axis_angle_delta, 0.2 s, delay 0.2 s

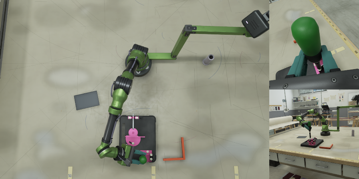R 562 11 228, 22 82 -54, 97 -26 0, 36. Camera 417 -34 1364, -18 1 -98, 0 100 1

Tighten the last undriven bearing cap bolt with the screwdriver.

position: 0.0 -0.2 -1.1; rotation: 0.44 -0.89 0.11 0.2; gripper: 2.0
